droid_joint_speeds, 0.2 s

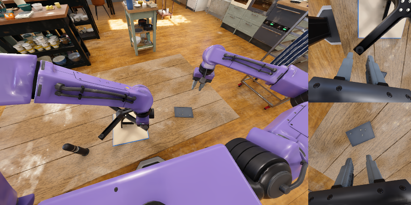R joints 137 74 43 109 -48 -102 91, 459 -381 285, 1 0 -100, 50 86 1, 31. L joints 145 0 54 118 -25 -55 -11, 326 -29 269, 0 0 -100, 97 -23 1, 32. Torso joints 806. Base. Camera 118 -19 750, 54 -15 -83, -27 -96 0

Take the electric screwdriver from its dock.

[0.01, 0.01, 0.00, 0.01, 0.00, -0.01, 0.01, 0.67, 0.01, 0.00, 0.00, 0.01, 0.00, 0.01, 0.00, 0.66, 0.000, 0.000, 0.000, 0.00]
